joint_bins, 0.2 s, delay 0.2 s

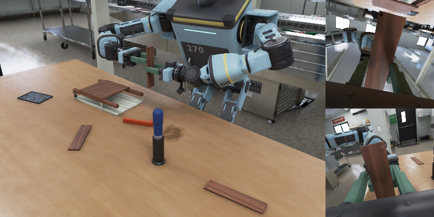R joints 97 58 -76 112 -13 37 -91, 469 -81 249, 0 100 -1, 100 0 0, 50. L joints 121 34 -112 108 -135 -26 -144, 468 -58 216, 0 -100 -1, 100 0 0, 42. Torso joints 365. Base. Camera 1426 682 619, -73 -52 -44, -58 81 0

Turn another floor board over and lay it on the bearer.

128 128 128 128 128 128 128 80 128 128 128 128 128 128 128 81 128 128 128 128
